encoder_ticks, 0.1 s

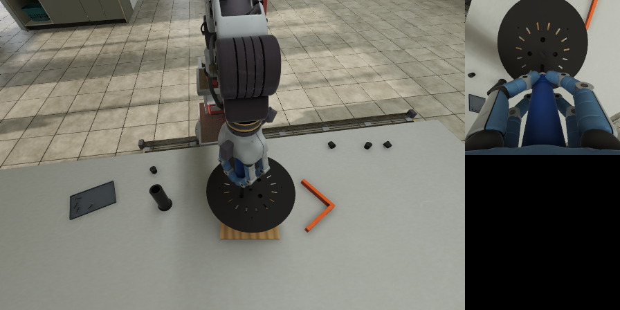R joints 1 41 65 -1 73 -41, 976 -13 272, 0 -2 -100, 76 64 -1, 8, tips 18 -11 145, 18 12 145, -18 6 145, -18 -5 146. Torso joints 380. Base. Camera 1235 -56 672, -62 6 -78, 13 99 -3
2056,2519,2789,2036,2881,1586,8,18,-11,145,18,12,145,-18,6,145,-18,-5,146,380,0,0,2048

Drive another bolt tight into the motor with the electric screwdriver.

2056,2521,2794,2033,2874,1588,0,17,6,136,24,-14,129,-12,-12,136,-12,15,134,380,0,0,2048
